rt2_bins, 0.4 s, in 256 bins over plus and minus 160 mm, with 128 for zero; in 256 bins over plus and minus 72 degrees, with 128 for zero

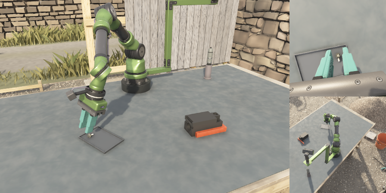R 400 -337 57, -4 -33 -94, -86 -47 20, 25. Camera 1104 -386 493, -84 33 -43, 37 93 -1

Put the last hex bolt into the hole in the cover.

0 127 126 119 128 128 128 187
